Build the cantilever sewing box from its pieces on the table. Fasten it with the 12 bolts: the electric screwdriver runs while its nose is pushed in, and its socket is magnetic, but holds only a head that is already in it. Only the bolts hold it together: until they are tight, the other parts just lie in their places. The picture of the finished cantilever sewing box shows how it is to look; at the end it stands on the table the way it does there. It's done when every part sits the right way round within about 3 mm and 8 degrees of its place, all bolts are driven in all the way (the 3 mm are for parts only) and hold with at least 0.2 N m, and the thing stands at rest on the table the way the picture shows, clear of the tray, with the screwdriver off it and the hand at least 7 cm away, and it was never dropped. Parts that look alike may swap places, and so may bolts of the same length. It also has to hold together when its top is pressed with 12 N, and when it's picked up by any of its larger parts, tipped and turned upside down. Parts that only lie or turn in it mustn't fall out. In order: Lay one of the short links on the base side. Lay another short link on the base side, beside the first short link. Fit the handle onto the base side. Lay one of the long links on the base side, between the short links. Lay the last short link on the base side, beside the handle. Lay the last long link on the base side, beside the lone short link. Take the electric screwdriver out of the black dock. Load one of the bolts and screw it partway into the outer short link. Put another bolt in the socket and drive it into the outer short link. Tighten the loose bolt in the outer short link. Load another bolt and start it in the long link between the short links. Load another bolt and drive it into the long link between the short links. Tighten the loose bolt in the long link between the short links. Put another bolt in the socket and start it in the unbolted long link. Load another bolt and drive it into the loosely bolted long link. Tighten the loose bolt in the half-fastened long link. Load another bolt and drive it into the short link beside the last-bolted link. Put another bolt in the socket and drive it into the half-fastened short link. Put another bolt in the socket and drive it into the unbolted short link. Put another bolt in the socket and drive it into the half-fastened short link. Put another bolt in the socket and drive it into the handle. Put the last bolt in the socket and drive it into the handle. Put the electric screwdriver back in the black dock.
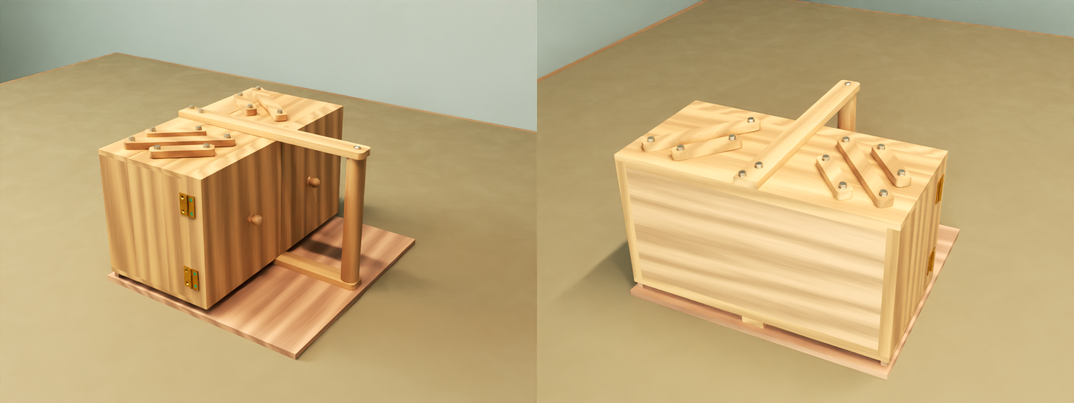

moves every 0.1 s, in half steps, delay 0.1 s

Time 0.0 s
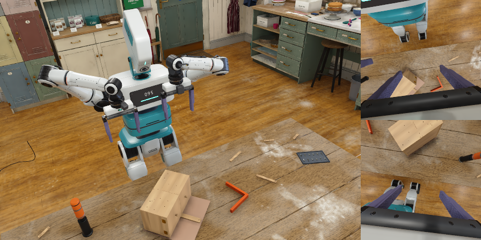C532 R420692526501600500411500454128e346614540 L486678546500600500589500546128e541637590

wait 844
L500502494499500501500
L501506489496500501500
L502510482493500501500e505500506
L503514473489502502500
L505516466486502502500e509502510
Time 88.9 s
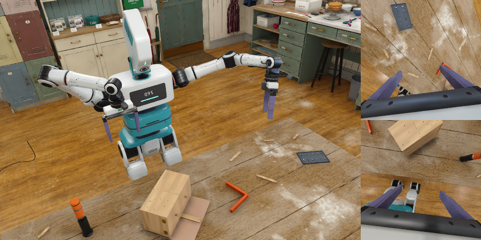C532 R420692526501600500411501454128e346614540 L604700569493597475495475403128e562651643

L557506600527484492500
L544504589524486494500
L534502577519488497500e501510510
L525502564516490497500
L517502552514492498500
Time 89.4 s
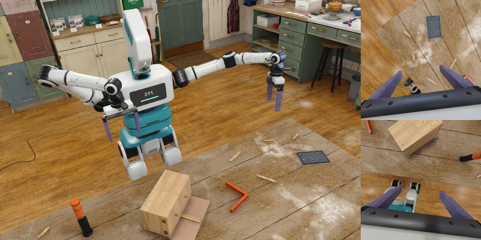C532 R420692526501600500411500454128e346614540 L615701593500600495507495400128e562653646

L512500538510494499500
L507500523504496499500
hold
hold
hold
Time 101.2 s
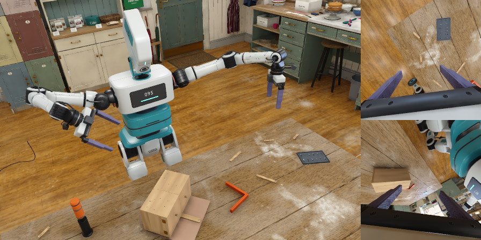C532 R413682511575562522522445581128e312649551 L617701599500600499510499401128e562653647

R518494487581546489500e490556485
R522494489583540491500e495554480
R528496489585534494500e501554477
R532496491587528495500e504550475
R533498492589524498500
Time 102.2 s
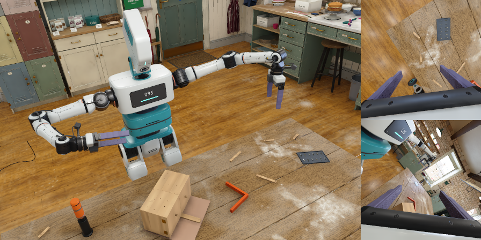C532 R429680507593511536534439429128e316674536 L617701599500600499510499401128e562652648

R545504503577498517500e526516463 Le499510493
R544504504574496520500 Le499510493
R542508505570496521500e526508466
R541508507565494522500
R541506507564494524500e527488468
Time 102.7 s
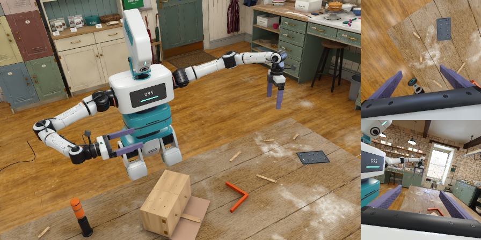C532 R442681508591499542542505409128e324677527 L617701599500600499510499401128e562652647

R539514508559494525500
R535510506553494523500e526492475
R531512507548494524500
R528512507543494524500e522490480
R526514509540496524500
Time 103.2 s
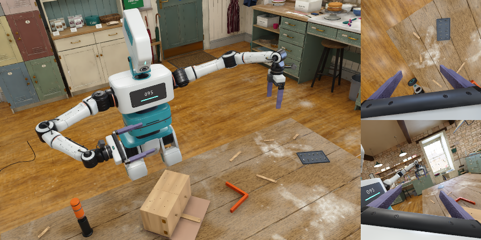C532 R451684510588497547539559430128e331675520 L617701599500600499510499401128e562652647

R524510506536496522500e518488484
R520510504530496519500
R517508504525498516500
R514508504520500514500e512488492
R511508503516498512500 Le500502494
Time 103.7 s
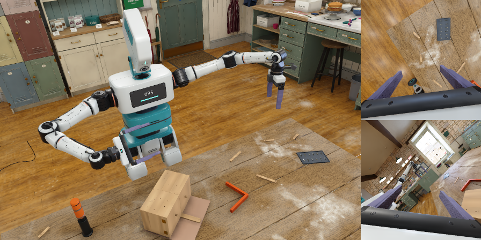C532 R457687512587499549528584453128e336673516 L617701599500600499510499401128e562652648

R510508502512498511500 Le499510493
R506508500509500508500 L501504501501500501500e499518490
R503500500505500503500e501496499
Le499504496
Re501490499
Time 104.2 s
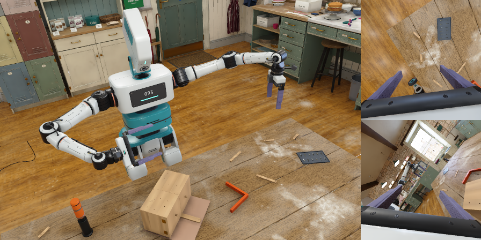C532 R459687512587500550522589461128e337672515 L617700599500600500510500401128e562652647

Le499508499
Re500494500
Le499504499
Re500494500
hold
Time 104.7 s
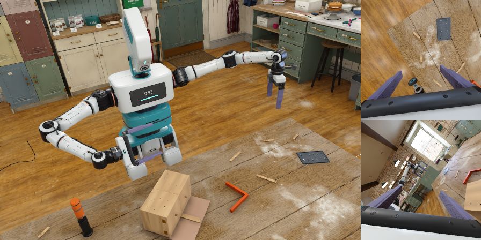C532 R459688512587500550522589461128e337672515 L617701599500600500510500401128e562652647

hold
hold
hold
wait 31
L500500500500500500493
L500514500
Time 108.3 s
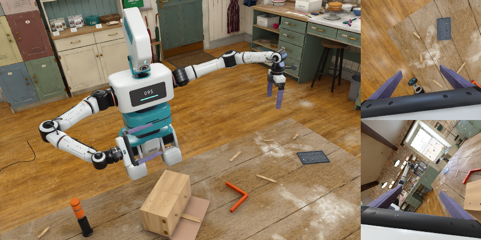C532 R459688512587500550522589461128e337672515 L617701599500600500510500401128e562652647

L500534500500500500480
L500558500
L500576500500500500486
L500590500
L501596499500500500486
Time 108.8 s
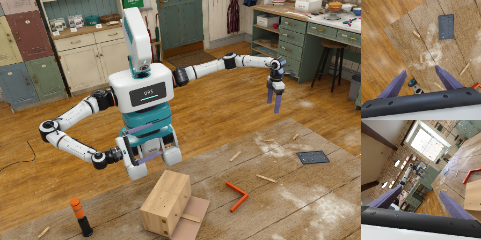C532 R459688512587500550522589461128e337672515 L617715599500600500510500401094e562658650

L501596499
L500592500499500499489
L499588501
L499584501500500500493
L500578500
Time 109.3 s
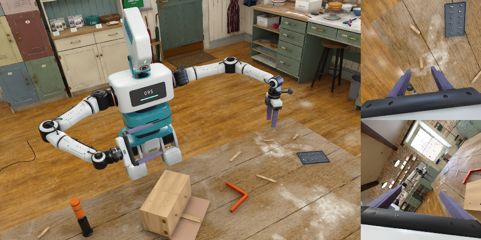C532 R459688512587500550522589461128e337672515 L617741599500600500510500401061e563664650

L500570500
L499562501
L500554500499500499500
L500540500
L500528500500500500503
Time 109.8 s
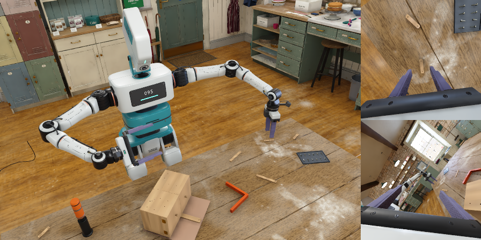C532 R459688512587500550522589461128e337672515 L617759599500600501510501401062e564668647

L500514500
L500504500
L500500500
L500500500499500499495
hold
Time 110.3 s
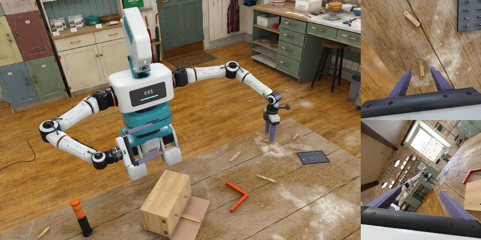C532 R459688512587500550522589461128e337672515 L617762599500600500510500401065e564668647

L500500500500500500500
L500500500500500500506
hold
hold
hold
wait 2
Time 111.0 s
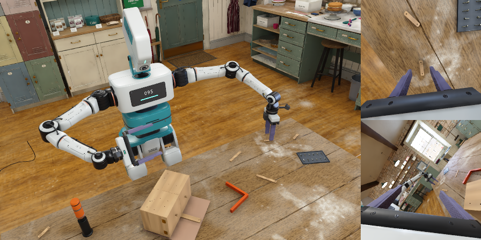C532 R459688512587500550522589461128e337672515 L617762599500600500510500401061e564668647

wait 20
L500500500500500500481
L500504500
L499510499
L500512497500502500500
L501512499
L501512499
L501510499500502500500
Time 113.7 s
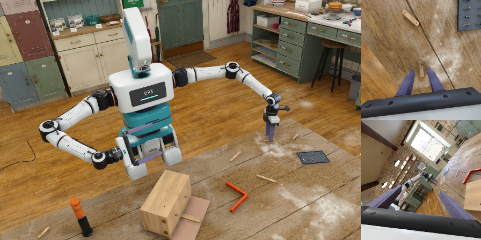C532 R459688512587500550522589461128e337672515 L617764599500600500509500400042e564669645

L501510499500502500491
L500512500
L499512499
L500510497
L501510499500502500500
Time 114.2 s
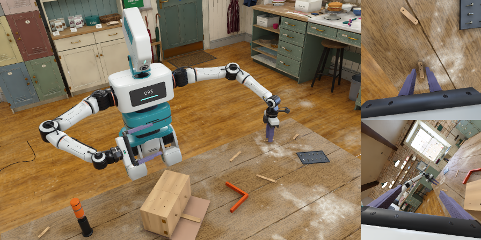C532 R459688512587500550522589461128e337672515 L617767598500600500509500400033e564670644

L501510499
L501510499
L501508499
L501506501
L501508501
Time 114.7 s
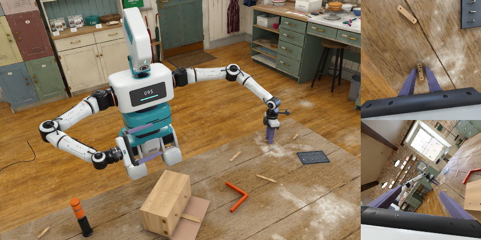C532 R459688512587500550522589461128e337672515 L617770598500600500508500400032e565671642

hold
L500502500
hold
hold
hold
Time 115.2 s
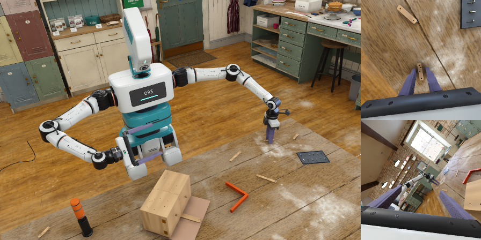C532 R459688512587500550522589461128e337672515 L617770598500600500508500400033e565671642

hold
hold
hold
hold
L501502501500500500468
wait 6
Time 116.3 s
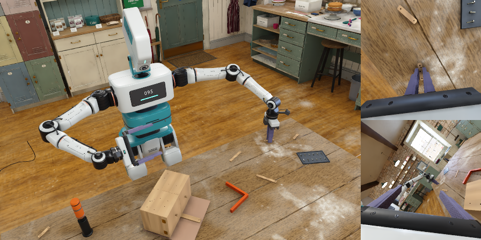C532 R459688512587500550522589461128e337672515 L617770598500600500508500400013e565671642

hold
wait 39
R500502500504500502493 L500492500
R501506501513502502500 L500472500
R503512503521502503478 L492452494500500503500
R504518504532502503500 L474442486498498507500
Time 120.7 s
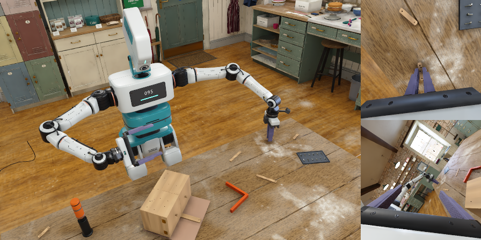C532 R459689512587497549521593469128e337673515 L617764598499600500508500400013e564669645

R507522507539502505463 L452442473495496512500
R509520510541500507500 L430450463492494518500
R518516514537500505492 L415458455490494522500
R532512517530500503500 L409462452490494525500
R538504522521500503500 L406462452489492526500
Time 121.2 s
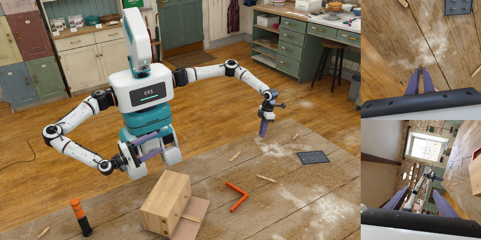C532 R464694516588484545516599503083e341678513 L598751587484598492513494401013e563667651

R539498519 L406462452489492526500
R532494517 L408460454490494528500
R525494513 L411460451491494526500e500492500
R514498506 L409462449491492526500
R505500503 L407462449490494525500
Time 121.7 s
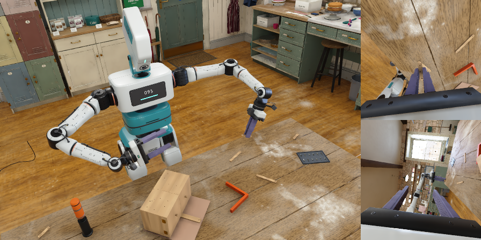C532 R472693520588483545515599507083e345679511 L572740574462591481523489403013e563666652

L407458449490494525500
L408454451491494526500
L408454451491494526500
R499500499 L408456451491494526500e500492492
L408456454491494526500
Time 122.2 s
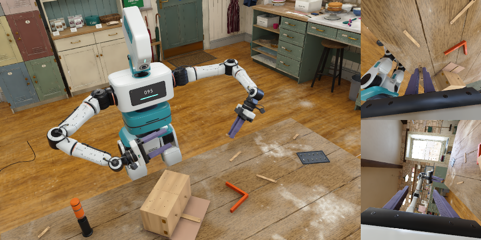C532 R472693520588483545515599507083e345679511 L546728560444577471531488406013e563665651

L409456452491494526500
L412458452493494528500
L415458453493496528500
L415456453491496526500e503494473
L414456451493496525500
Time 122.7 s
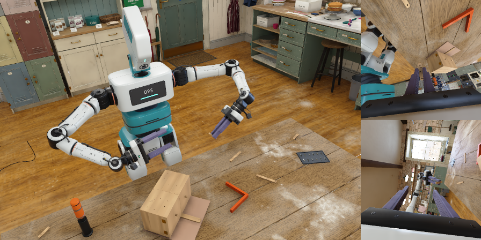C532 R472693520588483545515599507083e345679511 L522716547428559464538490408013e564665645

L412454452493496525500
L411456454494496527500
L413452454493496528500
L413452454493496528500e501502459
Re499506499 L416454454494496527500
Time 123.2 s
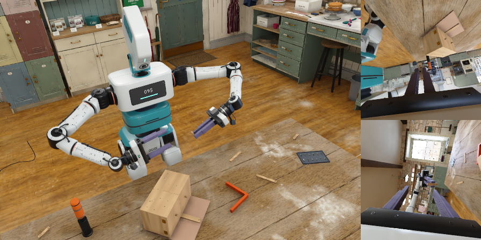C532 R472693520588483545515599507083e346678511 L497703533417537458543495410013e565665635

L423458456494496524500e497508454
L431464462495498521500
L446468470495498518500
L459480478496498514500
L471486486498498510500
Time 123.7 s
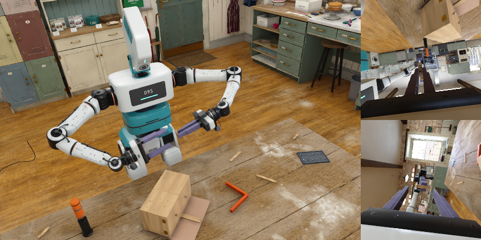C532 R472693520588483545515599507083e345679511 L480694524413520455545500411013e564668624

L481492493
L493496498499500501500
hold
hold
hold
hold
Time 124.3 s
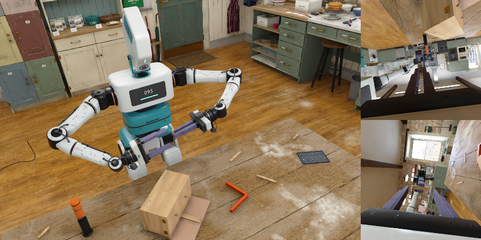C532 R472693520588483545515599507083e345679511 L478693523412517455546500411013e564669622

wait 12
R505498503
R515498508
R522496510
R525496510
R523498511
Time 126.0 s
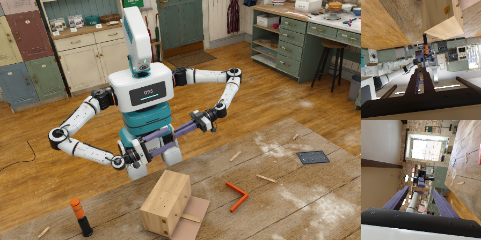C532 R476693522588483545515599507083e348680510 L478693523412517455546500411013e564669622

R518498511
R511498506
R504498502501500499500
hold
R500500500500500500460
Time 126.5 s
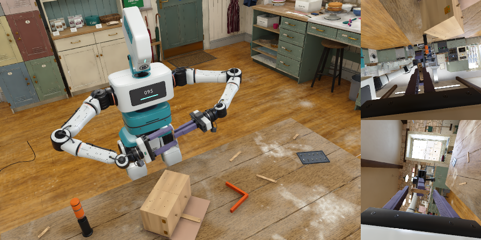C532 R479692523588483545516598508083e350680509 L478693523412517455546500411013e564669622

R500500500500500500460
R500500500500500500460
R500500500500500500460
R500502500500500500490
R500502500500500500490
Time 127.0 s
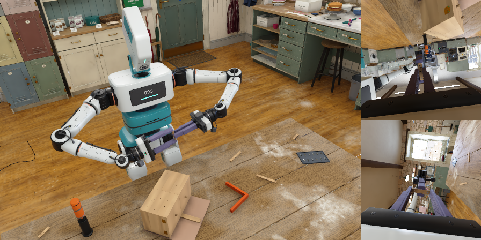C532 R479692523588482545516598508060e350681509 L478693523412518455546500411013e564669622

R500502500499500501490
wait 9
L500500500500500500515
hold
hold
hold
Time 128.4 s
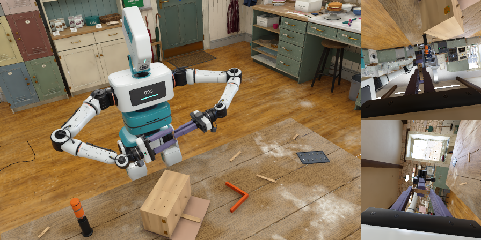C532 R479692523588482545516598507060e350680509 L478693523412517455546500411013e564669622

hold
L500500500
hold
L511498506
L528494513
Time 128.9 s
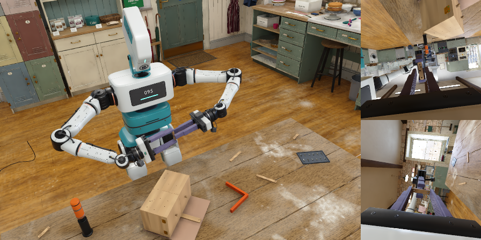C532 R479692523588483545515599507060e350680509 L479693523412517455546500411028e564669623

L543492521
L551492527
L547494525
L537494521
L526494514
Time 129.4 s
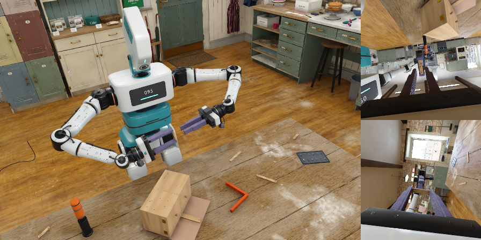C532 R479692523588483545515599507060e350680509 L490691529412517455546500411028e565668633

L518496508
L510498505
hold
hold
hold
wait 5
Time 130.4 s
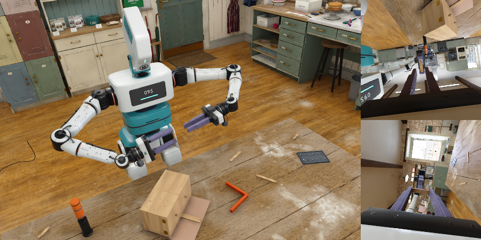C532 R479692523588483545515599507060e350680509 L493690531412517455546500411028e565668635

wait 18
R500500500499502499500 L504502502
R499502496487502498500 L519510507
R498504491475504496500 L537522515
R498506486462504494500 L558534523
R497508484452506492500 L572542527
R497510481448506490500 L579546529
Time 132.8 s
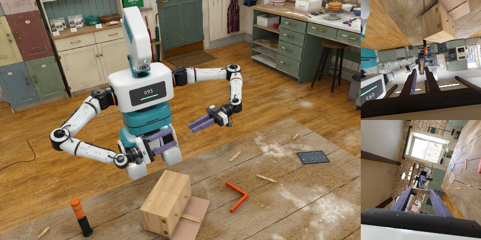C532 R478693521589489545520597484060e349679509 L503696535412517455546500411028e565670640

R497510481447504491500 L578546527
R495510480445500490500 L575546524
R494510481445500490500 L569542524
R494510481445498490500 L558534520
R494510481445498490500 L544524517
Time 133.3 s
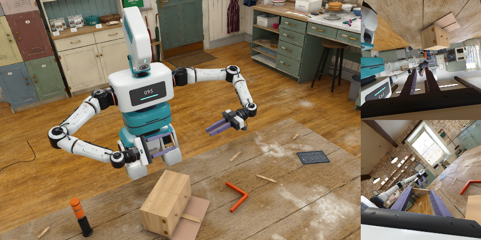C532 R477696516589504545528573438060e348676509 L524708542412517455546500411028e564674642

R494510481447496491500 L531518510
R495510483447494491500 L519514507
R495510483445492490500 L508506503
R495510483447490488500
R495508483448490490500
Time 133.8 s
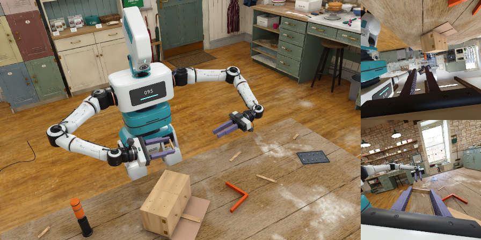C532 R475699511588518544538529412060e348674509 L530712545412517455546500411028e564675642

R497508481447488491500
R495510480447486491500 L500500500
R494510481450484491500
R493510480450484491500
R494510481447482491500e506486498
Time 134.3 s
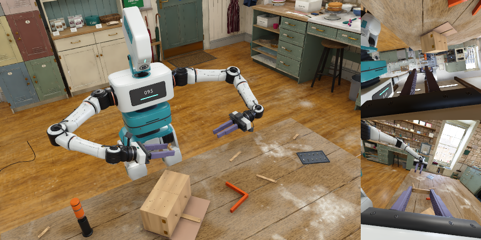C532 R474701506584532543551481416060e350672508 L530712545412517455546500411028e564675642

R494510481450482491500
R493510483451480493500
R494510481451478493500
R493508480451476493500
R493510480451474493500
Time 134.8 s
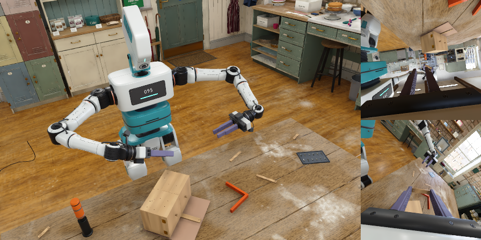C532 R472704501579546540561441447060e352670507 L530712545412517455546500411028e564674641

R493510480451474493500
R493508480454472493500
R493508480454470493500
R493508480455470495500
R494508481455470495500
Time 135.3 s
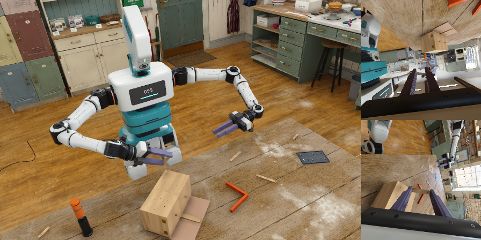C532 R470707495572558537564423497060e356669506 L530712544412517455546500411028e564674641

R493510480455468495500
R493510480458464495500
R494508478459464496500
R493508480459464496500
R493508480459462496500
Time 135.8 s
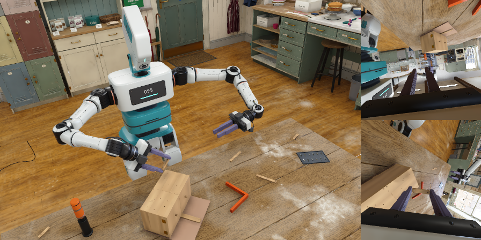C532 R468709489564570533552430548060e361668504 L530712544412517455546500411028e564674641

R493506480460462498500e520486495
R493508480462460499500
R493510480462460499500
R493508480463458498500
R493508480465456499500
